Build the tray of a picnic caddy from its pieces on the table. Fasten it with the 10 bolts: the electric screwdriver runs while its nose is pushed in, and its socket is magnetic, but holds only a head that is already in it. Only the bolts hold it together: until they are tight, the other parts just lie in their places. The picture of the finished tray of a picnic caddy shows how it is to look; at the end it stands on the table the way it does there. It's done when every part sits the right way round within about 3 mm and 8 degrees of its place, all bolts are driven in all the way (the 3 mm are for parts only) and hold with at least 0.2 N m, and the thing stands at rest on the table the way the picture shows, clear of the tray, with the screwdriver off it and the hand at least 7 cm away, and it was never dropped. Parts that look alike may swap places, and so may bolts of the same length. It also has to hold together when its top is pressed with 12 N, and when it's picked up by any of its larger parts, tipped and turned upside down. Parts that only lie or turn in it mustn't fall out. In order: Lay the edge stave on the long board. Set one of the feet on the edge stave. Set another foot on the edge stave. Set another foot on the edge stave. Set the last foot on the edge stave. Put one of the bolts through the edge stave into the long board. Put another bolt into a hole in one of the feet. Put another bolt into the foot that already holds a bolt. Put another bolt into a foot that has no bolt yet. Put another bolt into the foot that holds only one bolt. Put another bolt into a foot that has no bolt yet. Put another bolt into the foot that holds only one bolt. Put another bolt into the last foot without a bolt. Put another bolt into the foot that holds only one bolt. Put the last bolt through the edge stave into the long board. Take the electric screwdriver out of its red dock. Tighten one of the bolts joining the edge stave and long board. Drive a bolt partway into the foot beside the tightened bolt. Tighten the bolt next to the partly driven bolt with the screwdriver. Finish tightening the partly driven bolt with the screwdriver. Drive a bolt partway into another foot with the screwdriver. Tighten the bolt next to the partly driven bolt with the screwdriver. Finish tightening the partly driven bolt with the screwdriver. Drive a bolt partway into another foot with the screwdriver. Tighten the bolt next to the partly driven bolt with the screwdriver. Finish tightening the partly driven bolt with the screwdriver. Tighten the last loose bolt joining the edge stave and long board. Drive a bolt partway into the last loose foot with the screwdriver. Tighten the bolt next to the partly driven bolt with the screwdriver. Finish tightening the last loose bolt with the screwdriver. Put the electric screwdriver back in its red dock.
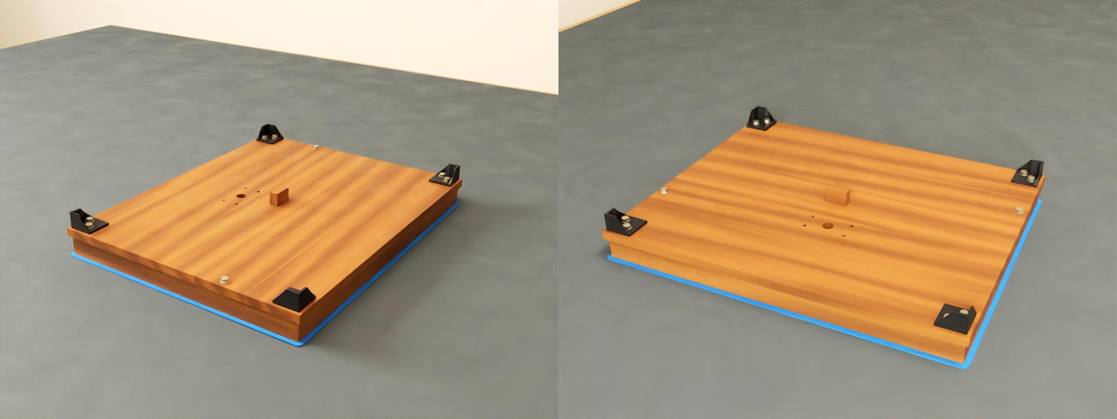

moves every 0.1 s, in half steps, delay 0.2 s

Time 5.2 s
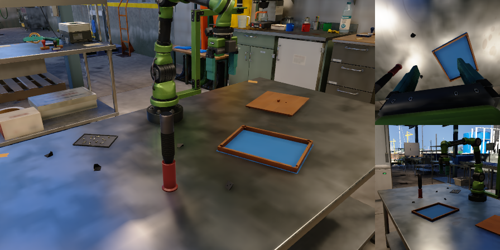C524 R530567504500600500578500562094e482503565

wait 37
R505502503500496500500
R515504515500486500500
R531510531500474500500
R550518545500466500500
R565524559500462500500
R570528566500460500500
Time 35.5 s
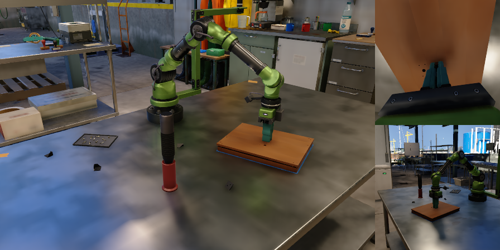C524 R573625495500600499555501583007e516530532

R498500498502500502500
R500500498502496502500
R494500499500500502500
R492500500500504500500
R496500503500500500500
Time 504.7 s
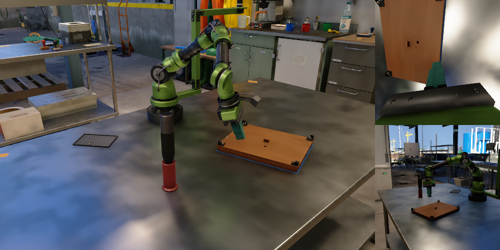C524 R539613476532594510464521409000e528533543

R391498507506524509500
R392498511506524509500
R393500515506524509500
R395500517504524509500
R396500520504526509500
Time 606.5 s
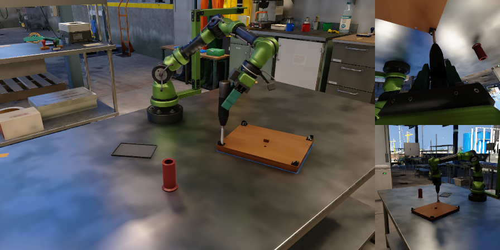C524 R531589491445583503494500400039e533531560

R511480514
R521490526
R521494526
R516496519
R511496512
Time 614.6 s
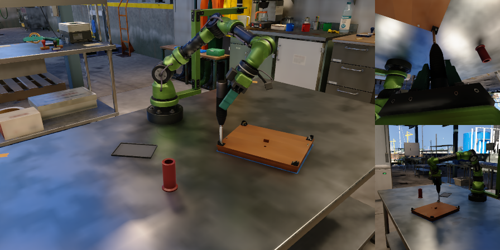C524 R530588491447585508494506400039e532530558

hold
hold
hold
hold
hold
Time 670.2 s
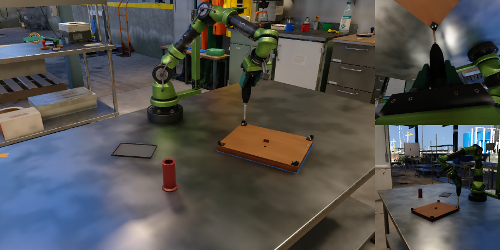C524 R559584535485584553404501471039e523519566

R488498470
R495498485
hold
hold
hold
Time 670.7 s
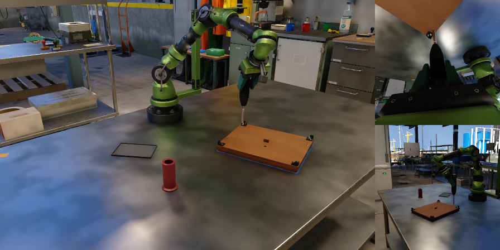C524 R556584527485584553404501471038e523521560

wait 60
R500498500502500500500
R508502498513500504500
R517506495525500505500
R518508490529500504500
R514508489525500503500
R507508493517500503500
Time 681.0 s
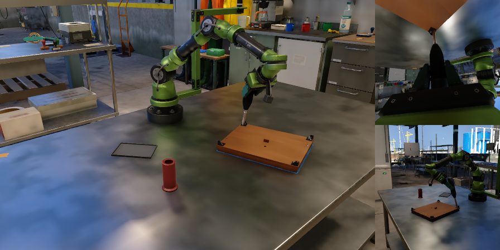C524 R560590525481567571404503472038e526530543

R499498506496500499500
R495496517489500496500
R495494525483500495500
R494494530479500496500
R494496532479500496500
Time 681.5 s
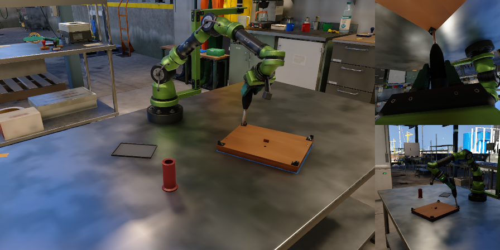C524 R559589528483573566404502472038e526526552

R494498530481500496500e481468557
R494502524485500497500
R496508511
R498510502
R500510502
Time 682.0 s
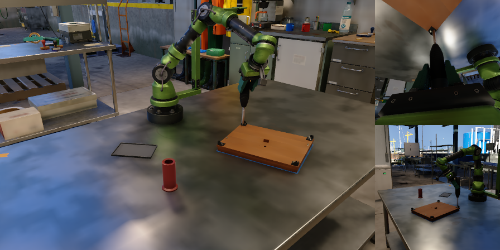C524 R558589535485584553404501472038e523520564

hold
hold
hold
R500506502
hold
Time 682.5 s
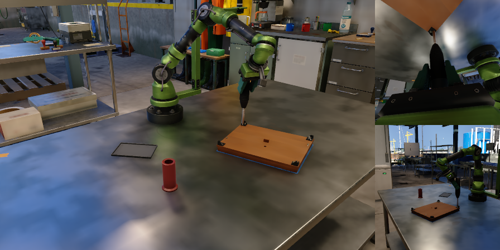C524 R558589535485583553404501472038e523520565

hold
R500506502
hold
hold
hold
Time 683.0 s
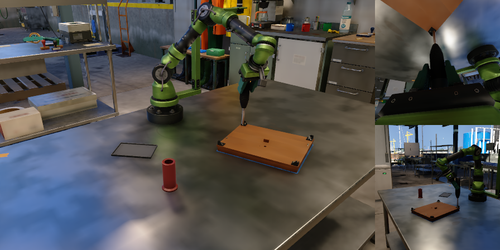C524 R558589534485583553404501472038e523520565

R498506502
hold
hold
R500506502
hold
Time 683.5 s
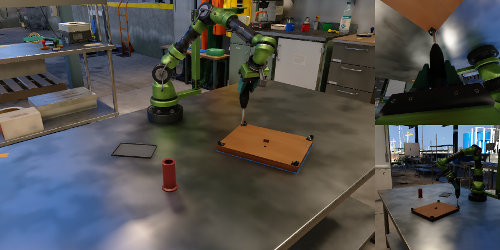C524 R558590535486583553404501472038e523520565

hold
hold
hold
R500506502
hold
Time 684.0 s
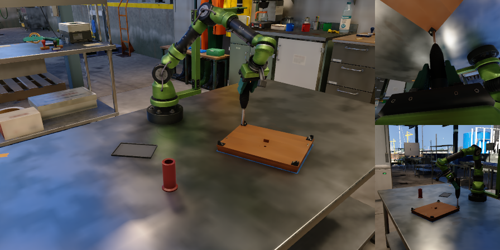C524 R558590535485583553404501472038e523520565

hold
R500506502
hold
hold
R500506502
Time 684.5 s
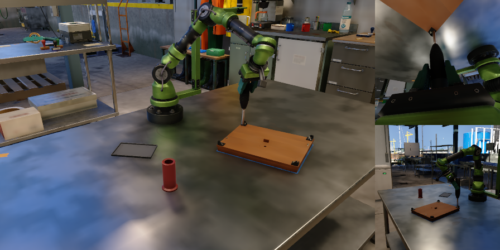C524 R558590534485583553404501472038e523520565

hold
R498506502
hold
R500506502
hold
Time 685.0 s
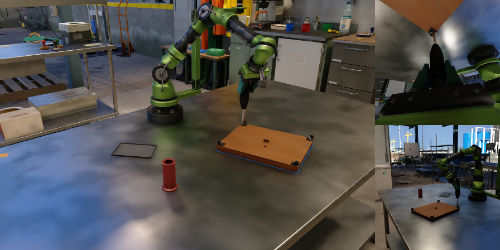C524 R558590535486583553404501472038e523520565

R500506502
R498508502
hold
hold
hold
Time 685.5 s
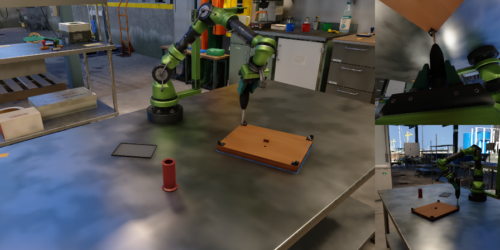C524 R558591535485583553404501472038e524520565

R500508502500502500490
hold
hold
hold
hold
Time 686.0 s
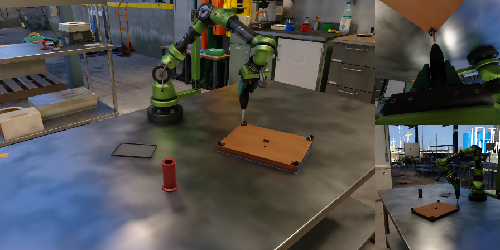C524 R558591535485584553404501471038e524520565

hold
hold
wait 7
R500502502502498500500
R500496500500492500500
R500492500500492500500
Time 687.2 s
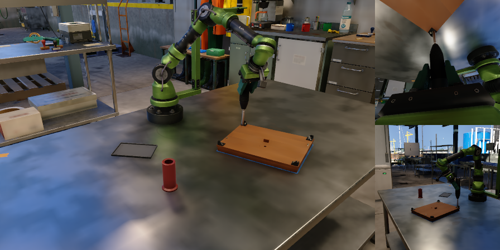C524 R558591535485584553404501472038e524520565

R500492500
R500490500502504500500
R500488500502516502500
R500484500502514502500
R500480500500500500500
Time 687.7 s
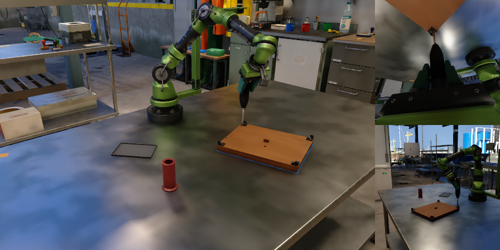C524 R558589535485583553404501471038e522519564

R500484500500492500500
R500490498
R500496498
hold
hold
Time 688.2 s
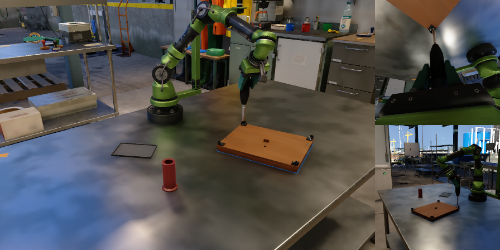C524 R558586535485584553404501471038e521518564

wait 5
R502498500
R508502500
R513508502
R513508502
R509504502
R505502503
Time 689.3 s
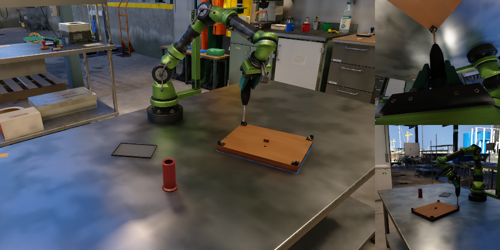C524 R560587535485583553404501471038e523520564

hold
R500502502
R500502500
R500504500
R500508500
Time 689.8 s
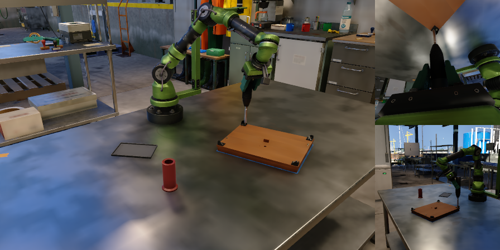C524 R560588535485584553404501472038e523520564

R500512500
R500510500
hold
R500506502
R500506502
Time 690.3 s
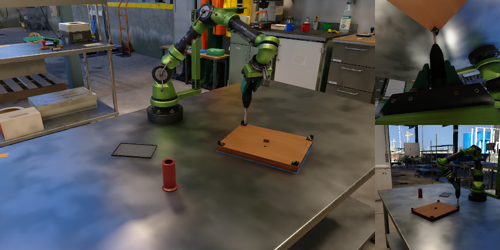C524 R561589535485583553404501471038e524521564

hold
hold
hold
R500506502
hold
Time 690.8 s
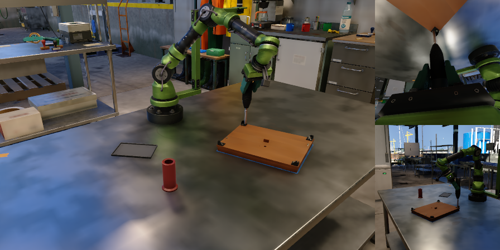C524 R561590535485583553404501471038e524521564

hold
R500508502
hold
hold
hold
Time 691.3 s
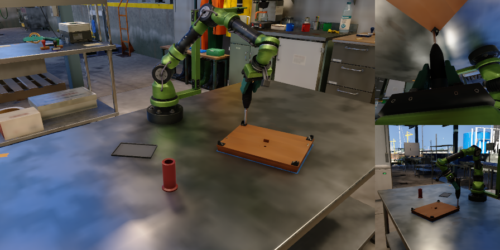C524 R561590535485583553404501471038e524521564

hold
hold
hold
hold
R500506502
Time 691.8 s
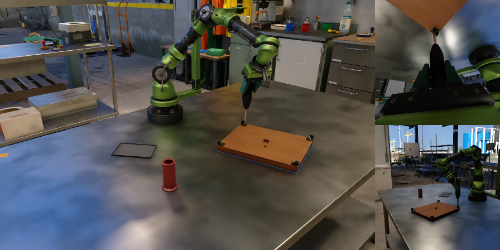C524 R561590535485583553404501471038e524521564

R500508502
R500510502
hold
hold
hold
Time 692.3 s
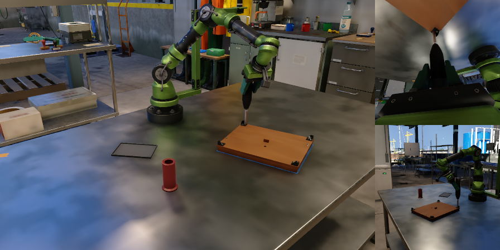C524 R561591535485583553404501471038e525521564

hold
hold
hold
hold
hold
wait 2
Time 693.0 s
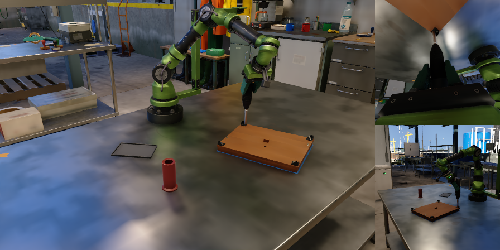C524 R561591535485583553404501471038e525521564

hold
hold
hold
R500506500
R500498500500494500500
R500492500500492500500
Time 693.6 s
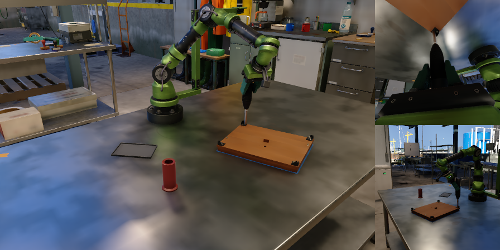C524 R561591535485583553404501471038e525521564

R500492500500494500500
R500492500500502500500
R500488500500512500500
R500486498502518500500
R500484498502506500500
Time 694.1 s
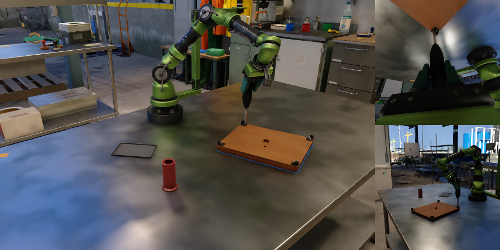C524 R561589535485584553404501471038e524520564

R500480500500494500500
R500486500
R500496500500498500500
hold
R500498500
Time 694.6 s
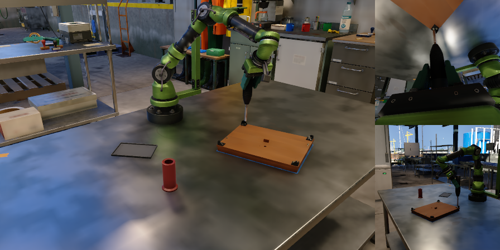C524 R561586535485584553404501472038e522519563

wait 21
R502492498500504500500
R507478495500510500500
R522468486502524500500
R541474470502540500500
R555482459500550500500
R562486453500554500500
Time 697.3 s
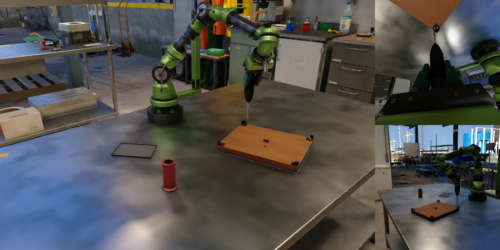C524 R563582533491583554402501481038e521519562

R568490450500554500500
R569492448500554500500
R571494447500554500500
R571496447500554498500
R571498447500556498500
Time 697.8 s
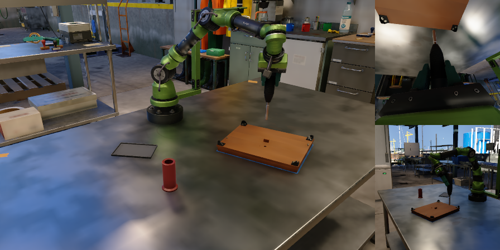C524 R582579519519584551406500535038e525526551

R569500448500556498500
R566504450500554498500
R559506456500550498500e523526502
R546510466500542500500
R529518480500530500500
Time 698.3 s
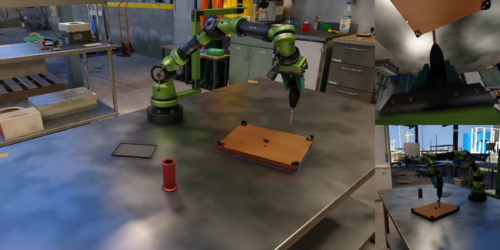C524 R599579506541584536432501574038e529531547

R514520489500518498500
R506514497
R500504500
hold
hold
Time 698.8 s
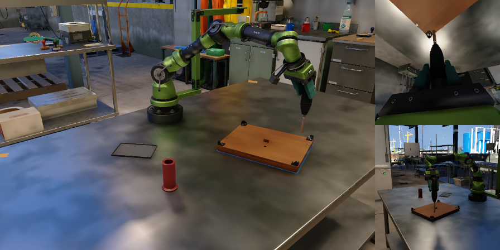C524 R606584501548584525452501588038e533535549

hold
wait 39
R500498500500500498500
R504500497496500491500
R509500496492500481500
R508502498490500482500
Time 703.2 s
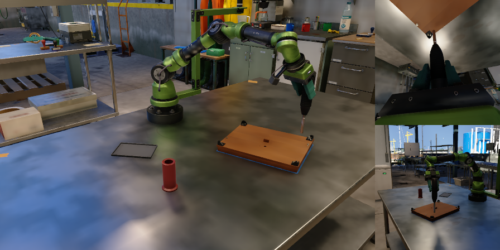C524 R606585501551583524452504588038e533534551

R504504499491500485500
R500506500494500489500
R498506500496500493500
hold
R500500500
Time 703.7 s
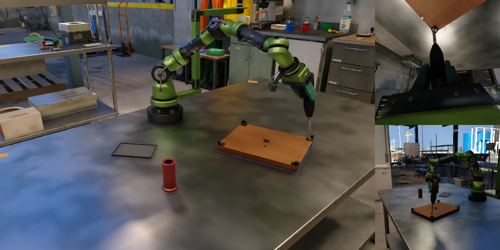C524 R608586501561577519453516587038e532532555

R500500498
R500502498
hold
hold
hold
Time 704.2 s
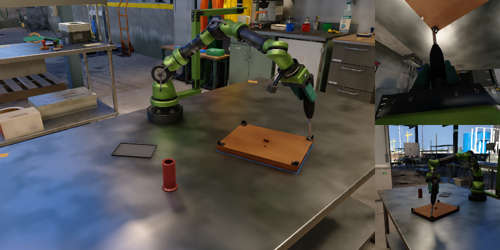C524 R608587501561577519453516587038e533532556

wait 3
R500498500
R502500500
R502502500
hold
R500502498
R500502498
R500502500
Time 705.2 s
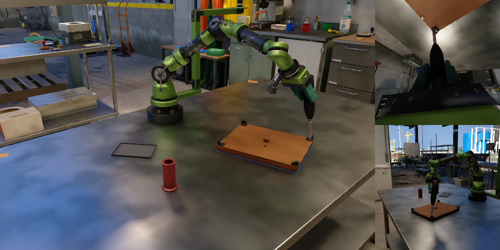C524 R608588501561577519453516587038e533532555

R498502502
hold
R498502500
R498502500
hold
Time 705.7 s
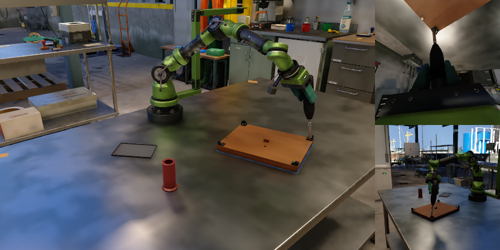C524 R608588501561577519453516587038e533532556

R500502500500500500500
R502504500
R502506500
R502508500
hold
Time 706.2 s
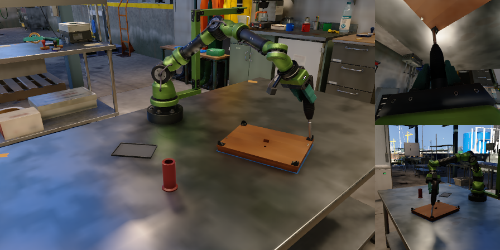C524 R608589501562576519453516587038e533532555

hold
R500500500
R500496500
R500496500
hold
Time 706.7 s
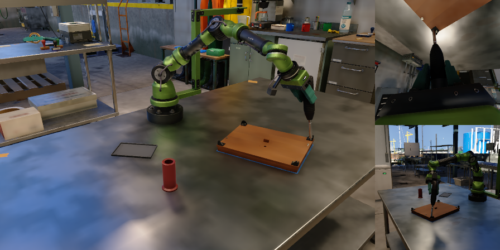C524 R608589501562576519453516587038e533532555

hold
hold
hold
hold
R506496497503500504500
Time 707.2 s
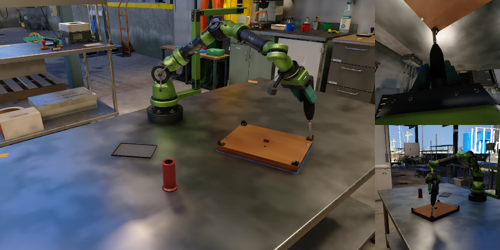C524 R608589501562577519453516587038e533532555

R517494491509500513500
R526494487511500516500
R529494484510500518500
R522500488509500515500
R509510492
